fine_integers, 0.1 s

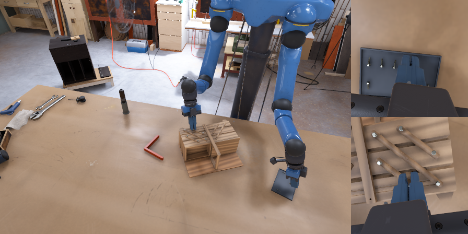R 627 -45 149, 28 34 -90, 77 -64 0, 6. L 585 498 47, 1 33 -95, 100 -5 0, 2. Base. Camera 1336 359 948, -60 -44 -67, -58 81 -1
62703,-4517,14944,-26163,-12241,-5994,622,58500,49792,4667,-20916,-19960,-3496,190,0,0,0

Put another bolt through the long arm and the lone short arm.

62747,-4595,14859,-26280,-12204,-5992,2122,58526,49735,4700,-20926,-19938,-3484,5,1,-1,-1
